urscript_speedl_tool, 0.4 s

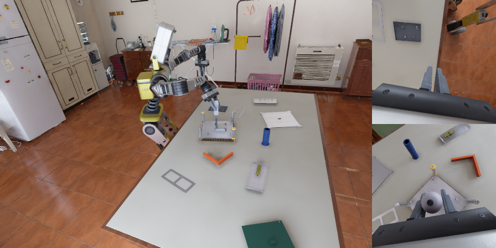R 145 663 1267, 40 82 -41, -71 0 -70, 35. L 86 600 1790, -1 100 0, -86 -1 51, 11. Base. Camera 873, -5 52 85, 100 9 0

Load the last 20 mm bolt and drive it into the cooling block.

speedl(in_tool([-0.002, 0.000, -0.001, 0.00, 0.00, 0.00]), a=5) # right
rq_move(221) # right
speedl(in_tool([0.000, 0.000, 0.000, 0.00, 0.00, 0.00]), a=5) # left
rq_move(231) # left
set_base([0.000, 0.000, 0.000])
